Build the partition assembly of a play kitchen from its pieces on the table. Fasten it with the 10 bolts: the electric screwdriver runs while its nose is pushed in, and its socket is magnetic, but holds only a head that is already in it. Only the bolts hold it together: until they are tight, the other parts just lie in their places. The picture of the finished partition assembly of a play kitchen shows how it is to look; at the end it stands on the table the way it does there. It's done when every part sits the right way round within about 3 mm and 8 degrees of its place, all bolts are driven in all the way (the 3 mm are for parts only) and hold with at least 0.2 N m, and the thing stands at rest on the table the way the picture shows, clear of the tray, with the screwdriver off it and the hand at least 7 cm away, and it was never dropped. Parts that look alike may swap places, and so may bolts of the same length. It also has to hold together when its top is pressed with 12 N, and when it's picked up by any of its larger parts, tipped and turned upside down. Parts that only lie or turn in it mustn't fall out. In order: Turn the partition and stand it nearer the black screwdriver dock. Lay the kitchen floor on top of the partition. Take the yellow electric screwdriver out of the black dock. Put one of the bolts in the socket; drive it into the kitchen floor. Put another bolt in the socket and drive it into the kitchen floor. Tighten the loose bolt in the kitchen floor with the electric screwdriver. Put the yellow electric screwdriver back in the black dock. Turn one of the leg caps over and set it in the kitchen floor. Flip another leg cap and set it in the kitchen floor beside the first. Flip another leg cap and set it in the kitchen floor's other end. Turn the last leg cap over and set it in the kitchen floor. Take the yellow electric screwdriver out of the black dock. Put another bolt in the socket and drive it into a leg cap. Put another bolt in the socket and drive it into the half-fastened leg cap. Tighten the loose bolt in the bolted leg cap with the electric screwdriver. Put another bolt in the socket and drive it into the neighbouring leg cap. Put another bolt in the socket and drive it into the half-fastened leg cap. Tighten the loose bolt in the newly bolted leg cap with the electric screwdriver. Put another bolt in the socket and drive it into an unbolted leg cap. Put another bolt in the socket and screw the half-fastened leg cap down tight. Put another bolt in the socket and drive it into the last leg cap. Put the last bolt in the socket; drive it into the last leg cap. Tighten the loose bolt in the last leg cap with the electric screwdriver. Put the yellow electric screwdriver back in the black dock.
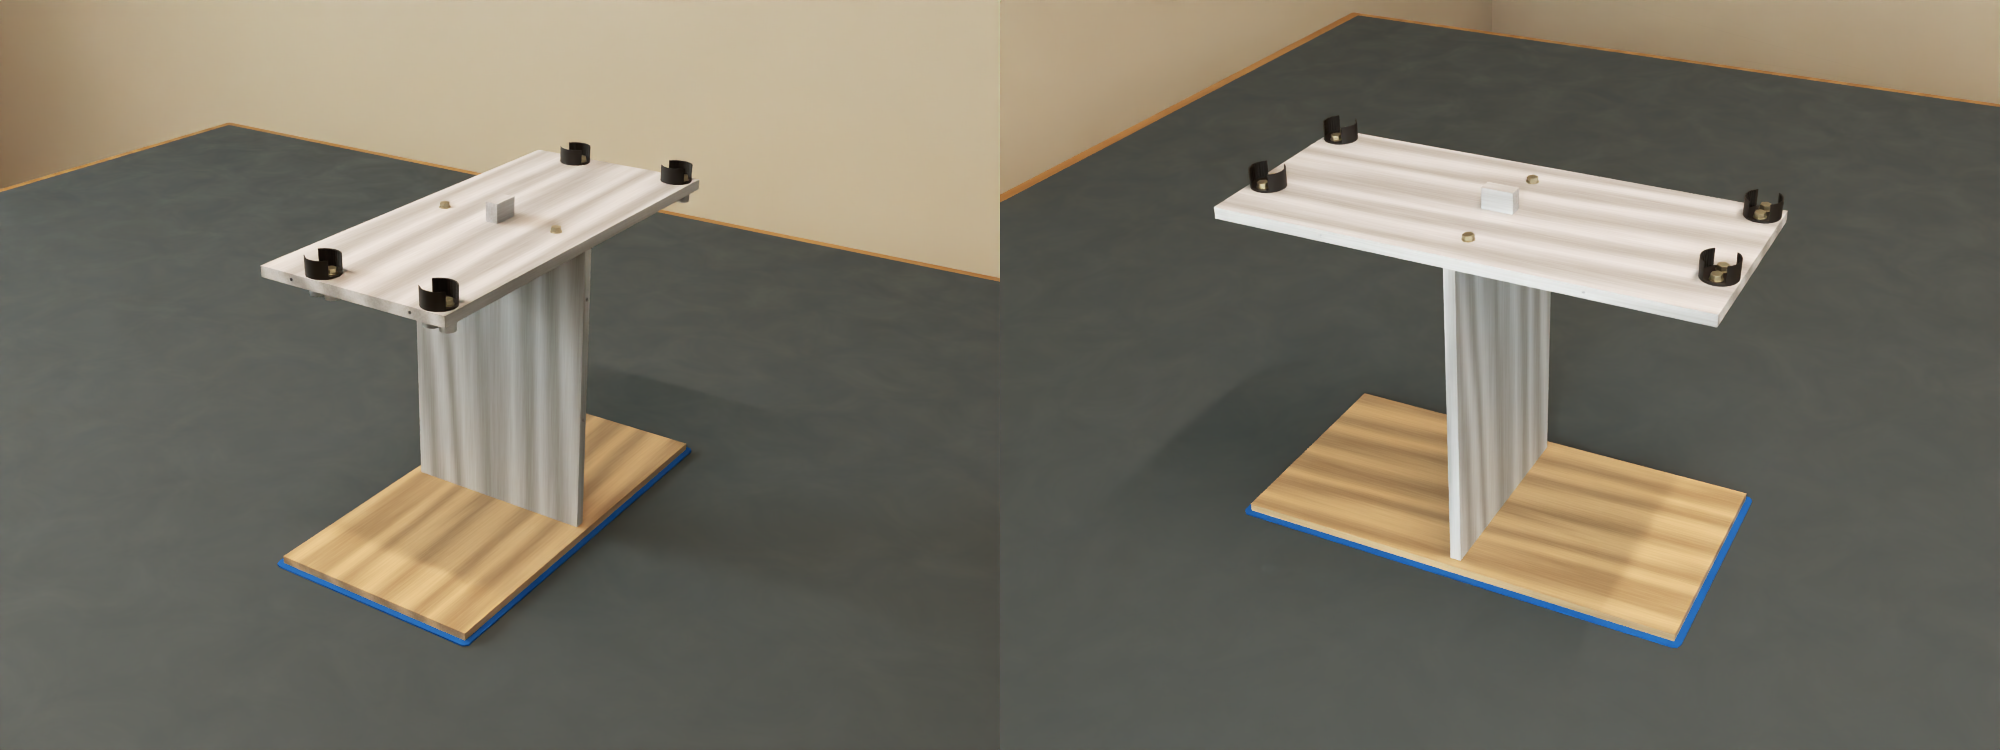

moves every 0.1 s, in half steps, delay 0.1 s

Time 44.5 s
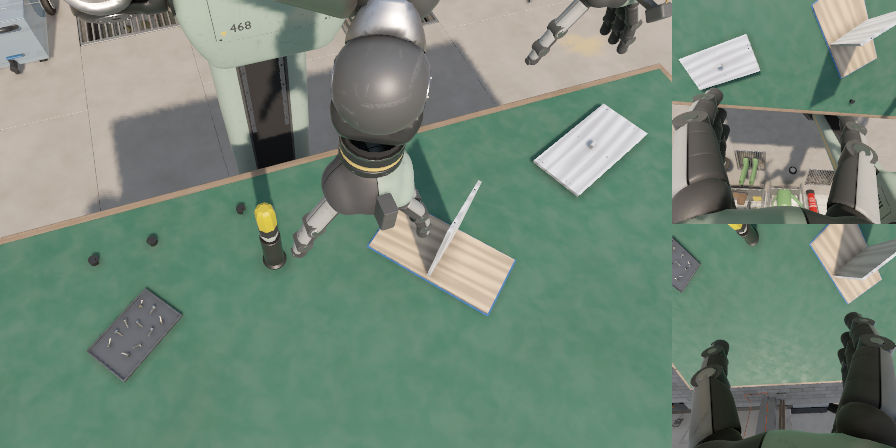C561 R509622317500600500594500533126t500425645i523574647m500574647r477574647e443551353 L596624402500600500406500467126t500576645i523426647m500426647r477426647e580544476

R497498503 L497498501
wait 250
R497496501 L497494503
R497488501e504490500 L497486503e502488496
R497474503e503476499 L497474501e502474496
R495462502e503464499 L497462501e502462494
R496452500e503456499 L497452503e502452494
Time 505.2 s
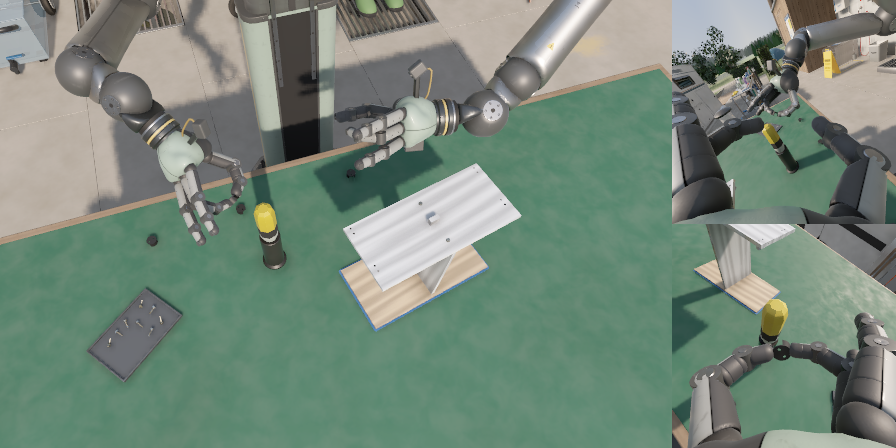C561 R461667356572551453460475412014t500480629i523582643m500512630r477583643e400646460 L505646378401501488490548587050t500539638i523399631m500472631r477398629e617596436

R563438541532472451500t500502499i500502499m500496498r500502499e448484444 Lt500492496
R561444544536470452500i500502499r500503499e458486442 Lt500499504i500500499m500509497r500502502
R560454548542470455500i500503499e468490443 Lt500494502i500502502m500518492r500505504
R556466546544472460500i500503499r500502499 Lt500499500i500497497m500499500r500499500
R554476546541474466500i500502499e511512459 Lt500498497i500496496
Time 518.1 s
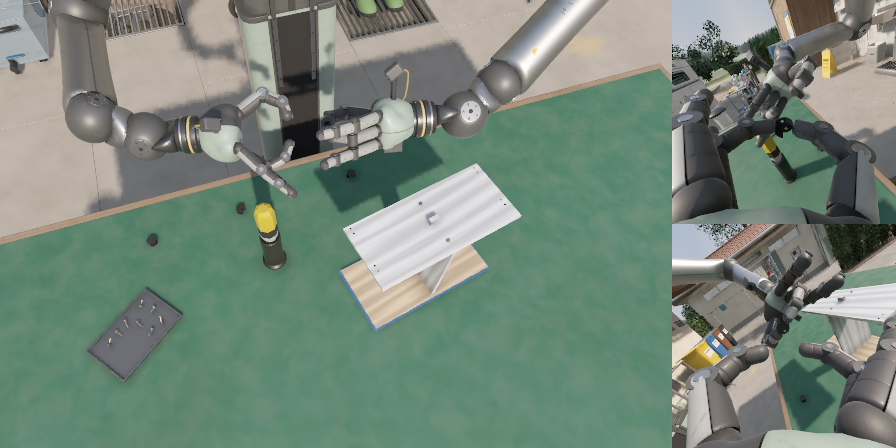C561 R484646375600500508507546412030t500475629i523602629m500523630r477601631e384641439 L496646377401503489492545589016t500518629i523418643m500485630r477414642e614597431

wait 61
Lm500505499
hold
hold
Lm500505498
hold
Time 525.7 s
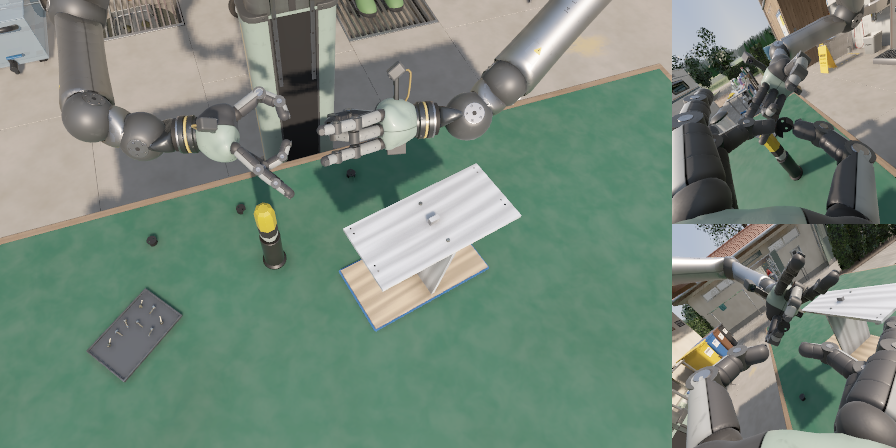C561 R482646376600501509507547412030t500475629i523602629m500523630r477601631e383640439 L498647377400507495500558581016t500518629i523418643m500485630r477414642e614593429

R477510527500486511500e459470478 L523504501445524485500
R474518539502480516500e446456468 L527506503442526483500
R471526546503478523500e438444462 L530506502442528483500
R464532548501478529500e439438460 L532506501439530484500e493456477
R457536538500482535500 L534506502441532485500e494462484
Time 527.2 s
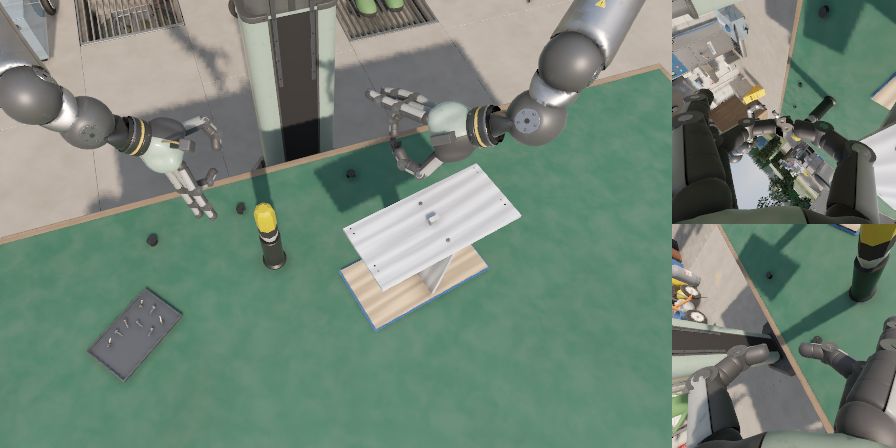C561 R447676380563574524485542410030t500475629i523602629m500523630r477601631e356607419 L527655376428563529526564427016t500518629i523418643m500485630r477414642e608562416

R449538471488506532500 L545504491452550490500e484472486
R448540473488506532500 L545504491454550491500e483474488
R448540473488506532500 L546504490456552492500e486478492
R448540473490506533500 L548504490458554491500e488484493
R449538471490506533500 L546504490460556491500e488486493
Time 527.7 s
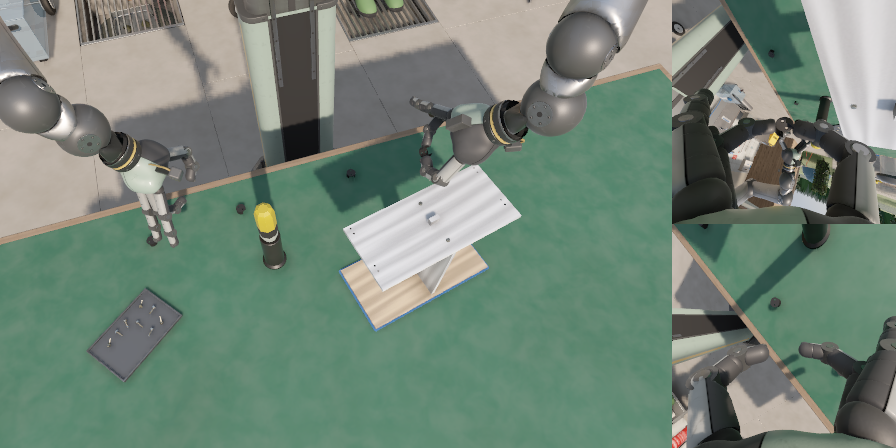C561 R432688371540591513470526408030t500475629i523602629m500523630r477601631e356603414 L540657372447580528487525404016t500518629i523418643m500485630r477414642e605555414

R449538471488506532500 L548504486462556492500e488482493
R450540474488506532500e510510482 L550504485465556491500e492488494
R448538473488506532500e510502476 L551504483465558489500e495492498
R452534475489506530500 L550506480465560489500e495494498
R459530480489504526500 L549506478467560490500e498498499
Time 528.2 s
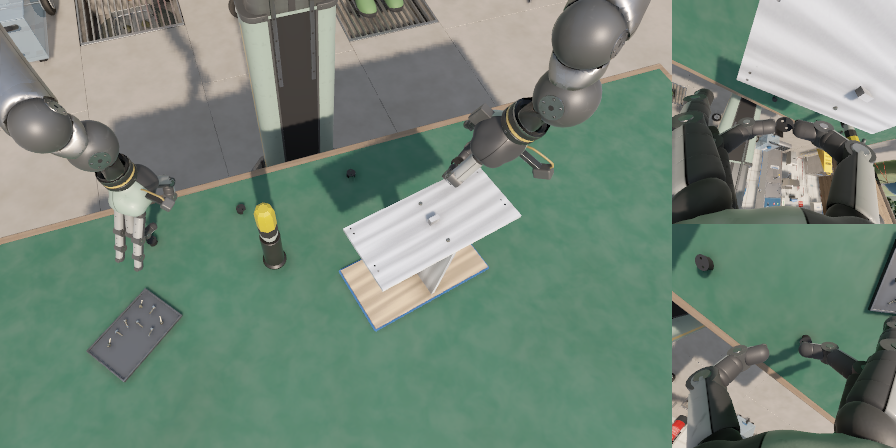C561 R415700362509600501459505409030t500475629i523602629m500523630r477601631e358605408 L555658366470593519434494425016t500518629i523418643m500485630r477414642e603551413

R471524487492502518500 L549508478470560489500e500502500
R482512492494502513500 L551508479471560487500e502502501
R493506497497502507500 L549508478473560486500e504504502
L545510478477558488500e504506502
L541514481480550487500
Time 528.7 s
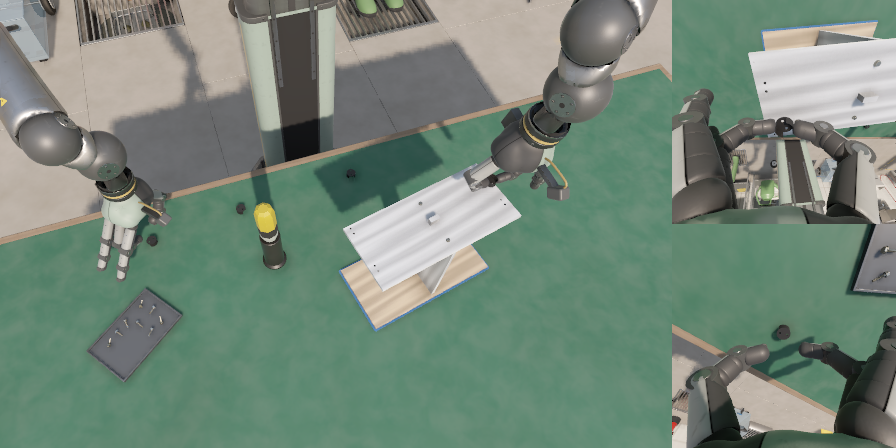C561 R411704359498600497457496410030t500475629i523602629m500523630r477601631e360608408 L569661359488599506404490475016t500518629i523418643m500485630r477414642e604552414

L531514485484538491500e505514502
L519512491490528493500
L512512499495514496500
L505508502496504498500
L501504503
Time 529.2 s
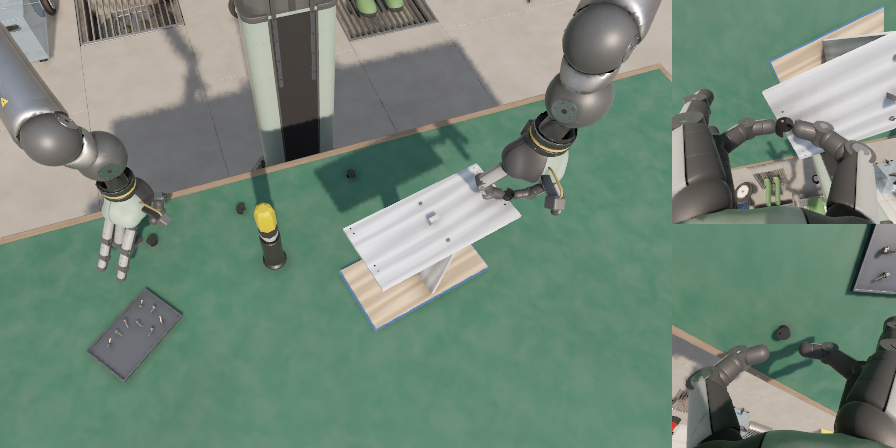C561 R411704359498600497457496410030t500475629i523602629m500523630r477601631e360608408 L574665356494600500400494497016t500518629i523418643m500485630r477414642e605554415

hold
hold
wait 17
L501502503
L500506500501500498500
L499510497501498498500
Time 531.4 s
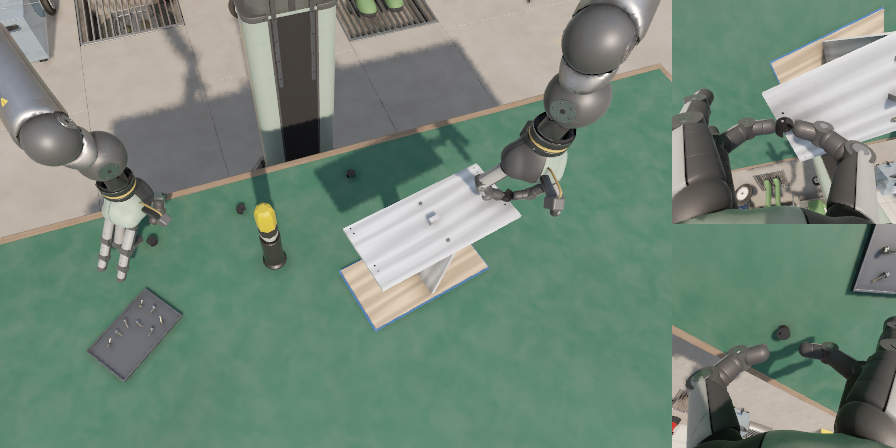C561 R411704359498600497457496410030t500475629i523602629m500523630r477601631e360608408 L574665356494600499400494497016t500518629i523418643m500485630r477414642e605554415

L498510499
L499506502
L501504503
hold
hold
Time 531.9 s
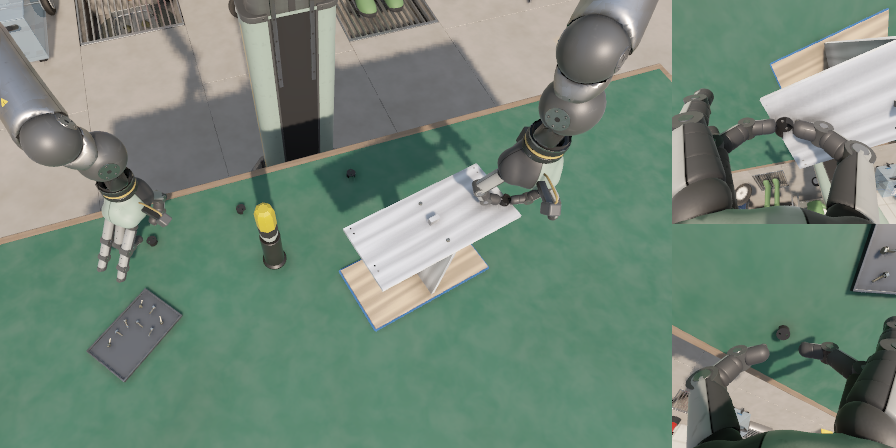C561 R411704359498600497457496410030t500475629i523602629m500523630r477601631e360608408 L573668355495600500400495496016t500518629i523418643m500485630r477414642e604556414

L501500503t500499500m500503499r500497498
Lt500499500m500501500r500499500
Lt500501500m500499500
hold
Lt500501499m500498500
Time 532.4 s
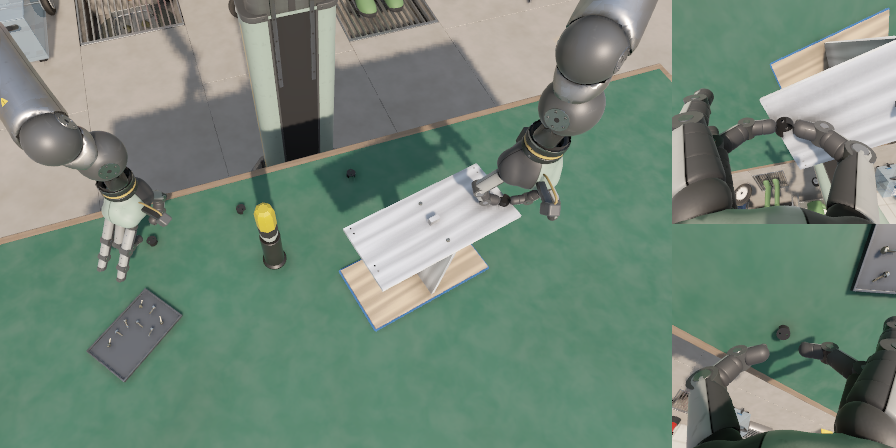C561 R411704359498600497457496410030t500475629i523602629m500523630r477601631e360608408 L573668355495600500400495496017t500519629i523418643m500484630r477414642e604556413

Lt500501499r500501501
Lt500505500i500497499m500494500r500499499
Lt500505500r500498499
Lt500503500i500498499m500494501
Li500499499m500496501r500496497
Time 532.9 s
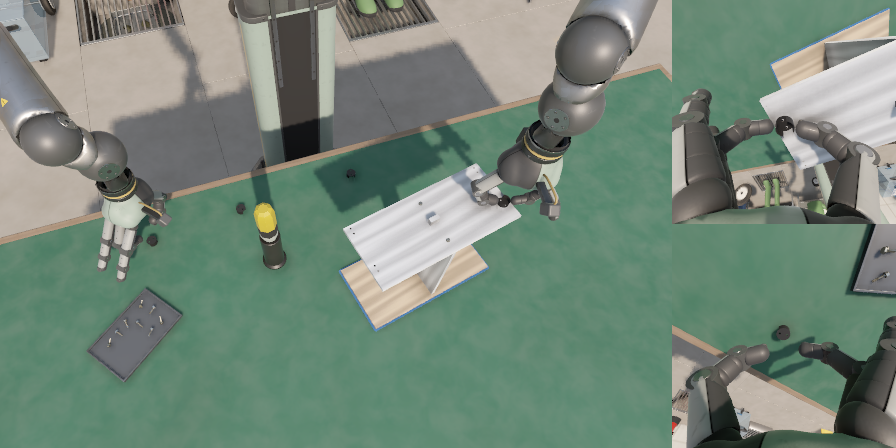C561 R411704359498600497457496410030t500475629i523602629m500523630r477601631e360608408 L573668355495600500400495496024t500522629i523415642m500481629r477415642e604556413

Li500495497m500498501r500494496
Li500489493m500501500r500490493
Li500487491r500492494
L500494504i500490492m500501500r500489492
L500488504i500492494
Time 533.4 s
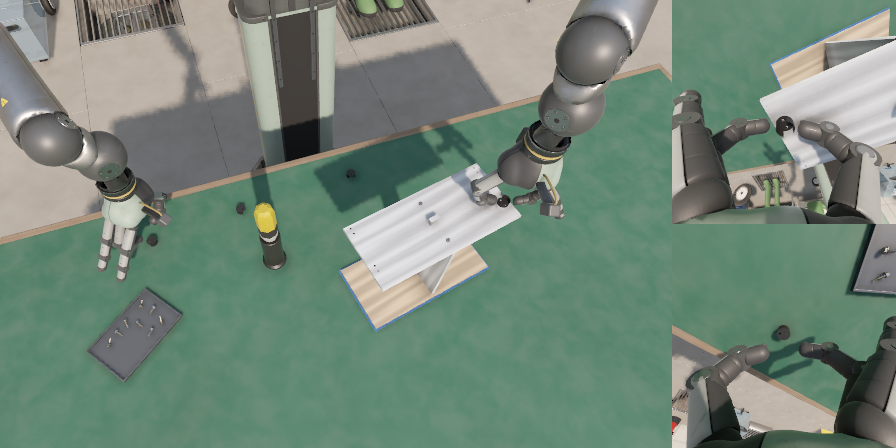C561 R411704359498600497457496410030t500475629i523602629m500523630r477601631e360608408 L573668355495600500400495496028t500524628i523406636m500478630r477407637e604556413

L501482503r500492493
L501478503i500496497r500493494
L501474503r500496496
L501478503r500496496
L501488503
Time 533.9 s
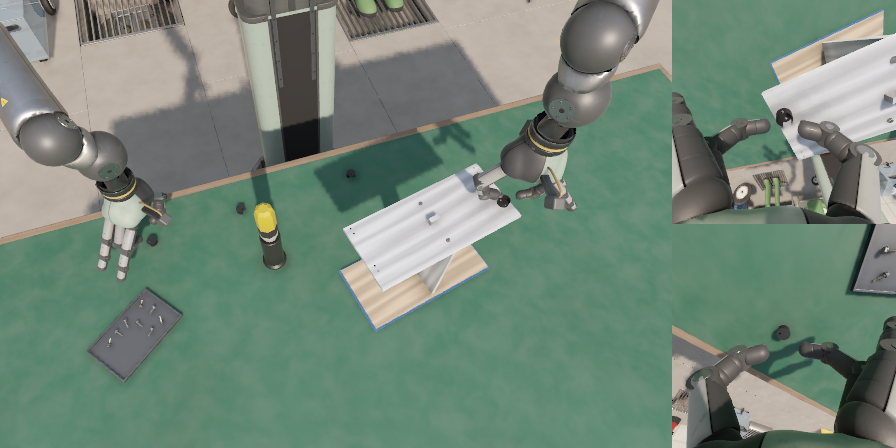C561 R411704359498600497457496410030t500475629i523602629m500523630r477601631e360608408 L573663356495600499400495496028t500524629i523397629m500478630r477399631e605552415

hold
hold
hold
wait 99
R499500502500496500500
R498502504500490500500
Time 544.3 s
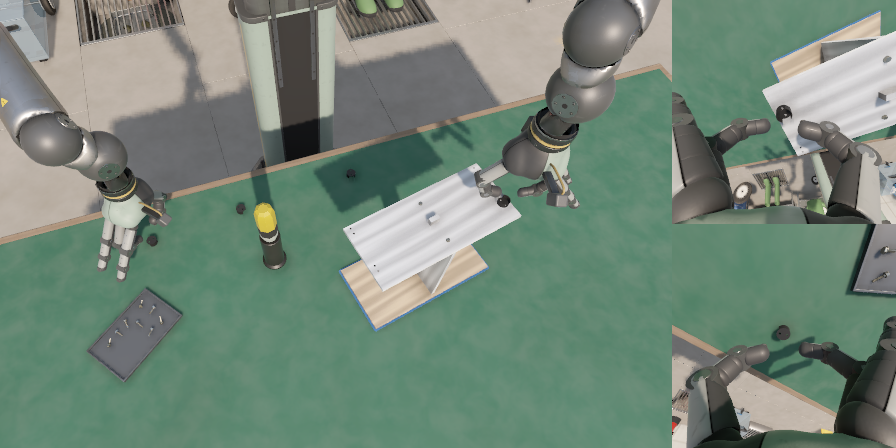C561 R411704359498600497457496410030t500475629i523602629m500523630r477601631e360608408 L573662356495600500400495496028t500524629i523397629m500478630r477398629e605552415

R498504504499480502500
R498508504499468502500
R498512504500456500500
R498516504500446500500
R498516504500444500500
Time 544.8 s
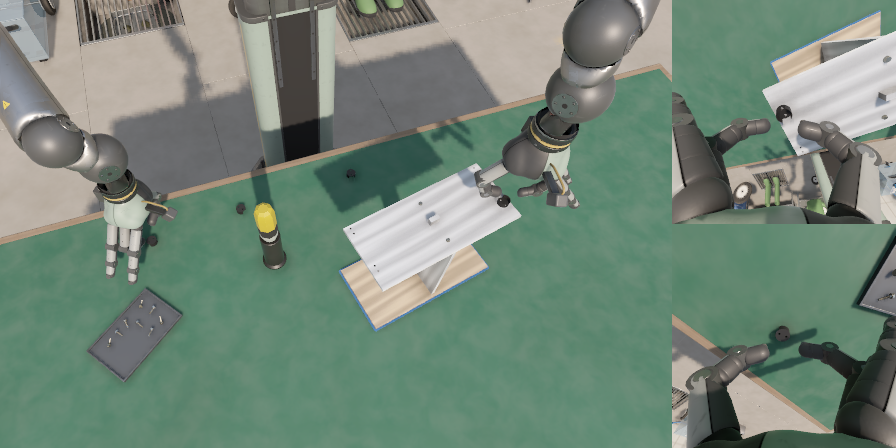C561 R410706359499600496481496402030t500475629i523602629m500523630r477601631e360607408 L573662356495600500400495496028t500524629i523397629m500478630r477398629e605552415

R498514504498450499500
R499510502498460499500
R498506504500472500500
R499502502500484500500
R501500503500492500500
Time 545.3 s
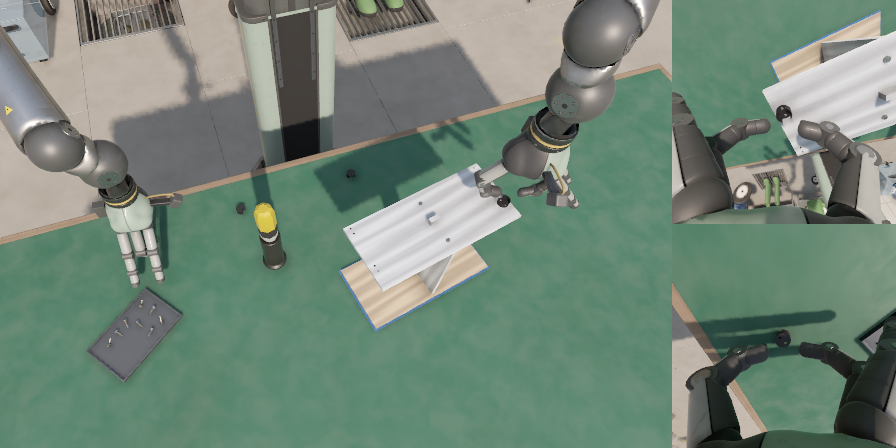C561 R409710359501600496522496403030t500475629i523602629m500523630r477601631e359607407 L573662356495600500400495496028t500524629i523397629m500478630r477398629e605552415

hold
hold
hold
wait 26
R501500503500498500500
R499506502500492500500
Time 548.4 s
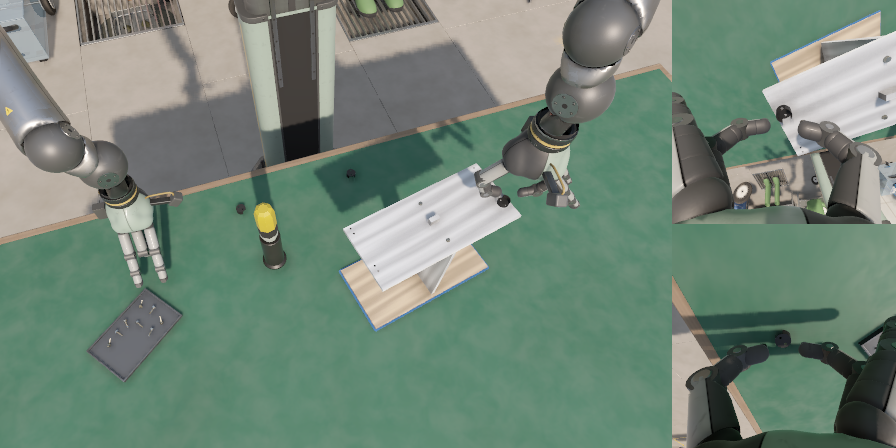C561 R409710359501600496526496404030t500475629i523602629m500523630r477601631e359607407 L573662356495600500400495496028t500524629i523397629m500478630r477398629e605552415

R499512502500486500500
R501518503500484500500
R501520503500488500500
R501516503500494500500
R499508502
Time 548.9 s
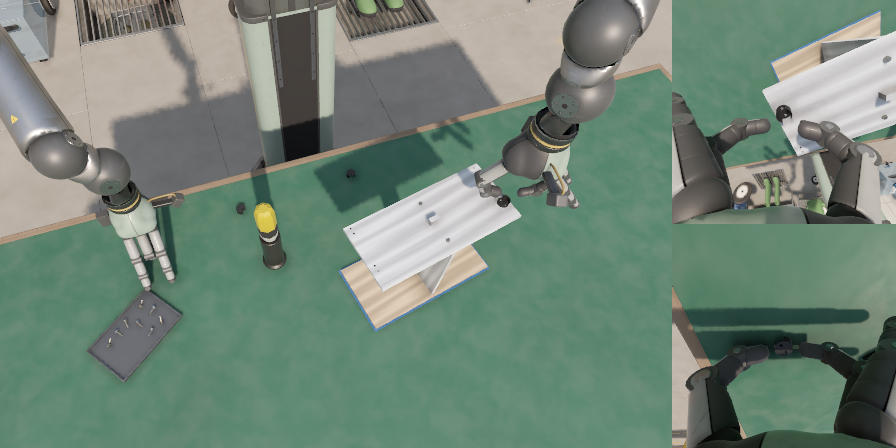C561 R409715359501600497537497407030t500475629i523602629m500523630r477601631e361609407 L573662356495600500400495496028t500524629i523397629m500478630r477398629e605552415

hold
Rr500502498
R501498503
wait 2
Rr500503497
hold
R501500503r500503496
R501502503
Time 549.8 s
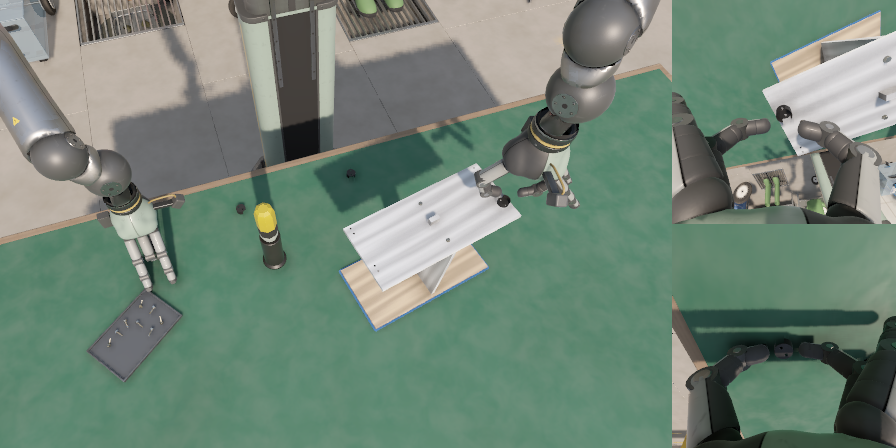C561 R409716359501600497537496407030t500475629i523602629m500523630r477601631e361609408 L573662356495600500400495496028t500524629i523397629m500478630r477398629e605552415

R499502502r500503496
R499502502t500501500m500499500r500503497
Rt500505500m500495500r500502498
hold
Rm500495500
R500502500t500503500m500495500
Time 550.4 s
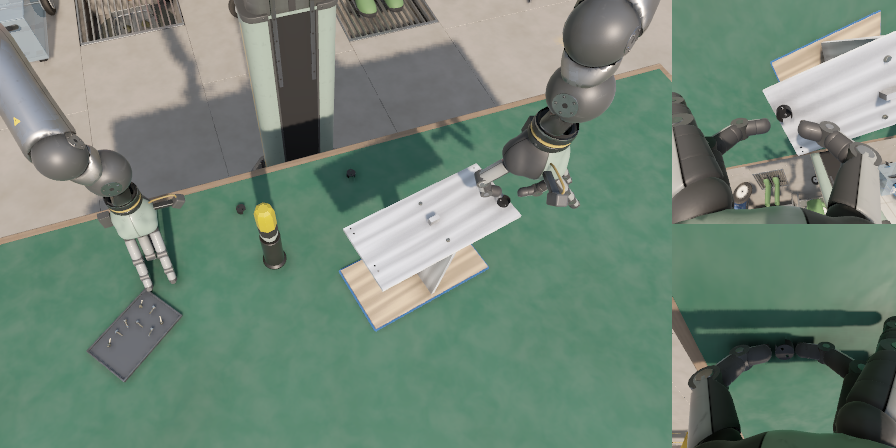C561 R409716360501600497537496407023t500478629i523602629m500519630r477601630e361610408 L573662356495600500400495496028t500524629i523397629m500478630r477398629e605552415

Rt500503500m500496500
Rm500497500
Rt500503500
Rt500499500r500501499
Rt500501499i500497502m500496498r500499500
Rt500502499i500494505m500495497r500496503
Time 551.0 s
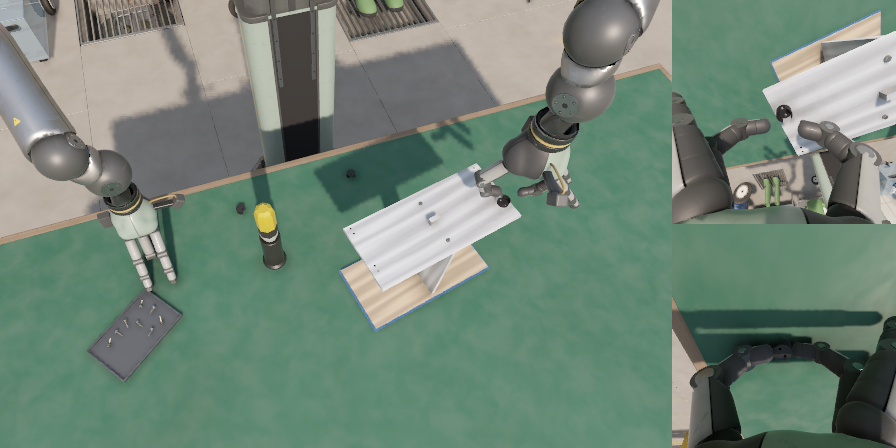C561 R409716360501600497537496407018t500480628i523602629m500515631r477601631e361610408 L573662356495600500400495496028t500524629i523397629m500478630r477398629e605552415

R499502502500500500500t500503499i500494505m500494497r500494505
Ri500494505m500496498r500495504
Ri500494505m500496499r500495504
Rt500504499i500493505
hold
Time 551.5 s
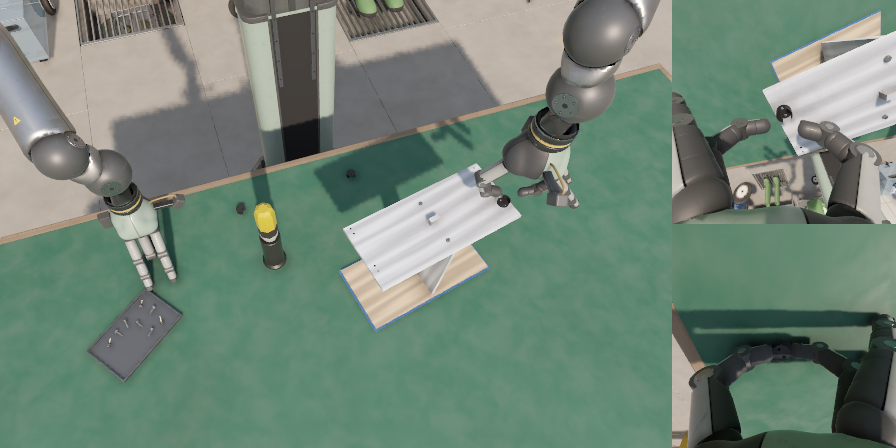C561 R409716359502600495537495407016t500480628i523595636m500514630r477596635e361609408 L573662356495600500400495496028t500524629i523397629m500478630r477398629e605552415

Ri500493504m500495498
Ri500493504r500496503
R498494505
R498484505i500493504r500496503
R498474504i500493504 L501498503
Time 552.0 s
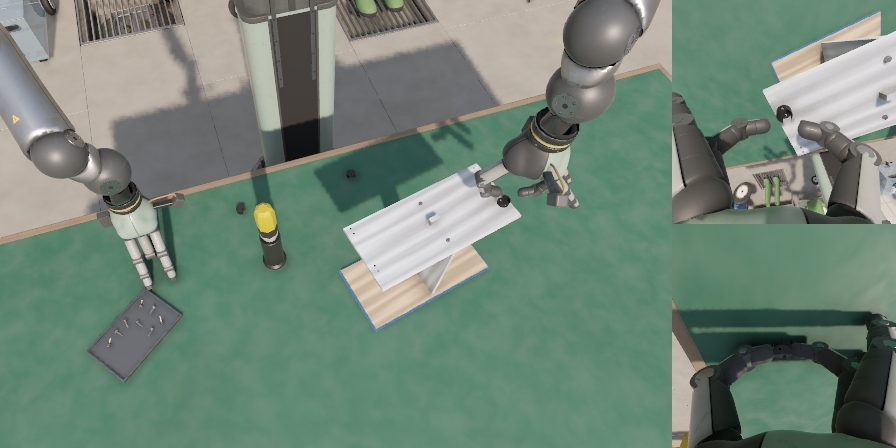C561 R409715359502600496537495407015t500481628i523589639m500514630r477593637e360609408 L573662356495600500400495496028t500524629i523397629m500478630r477398629e605552415

R502470501i500494503
R501476503
hold
Ri500499501
hold
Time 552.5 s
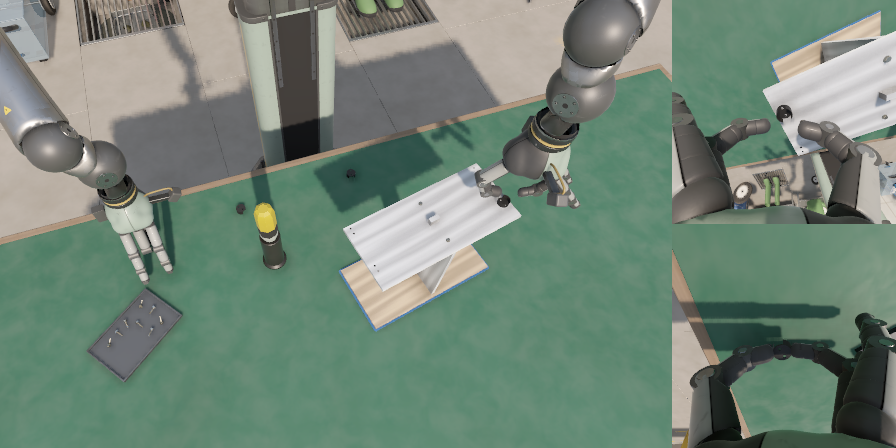C561 R409710359501600497537496407015t500481628i523583642m500514630r477591639e359606407 L573662356495600500400495496028t500524629i523397629m500478630r477398629e605552415

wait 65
Rm500495498
hold
hold
hold
hold
hold
hold
hold
hold
hold
hold
hold
hold
hold
hold
R504496502 L501498503t500503500m500497500
R510490502500502496500 L501494503501498498500t500504500m500496500
R519482502501502492500 L498488504503494499500
R530472500502504486500 L490484507507486499500
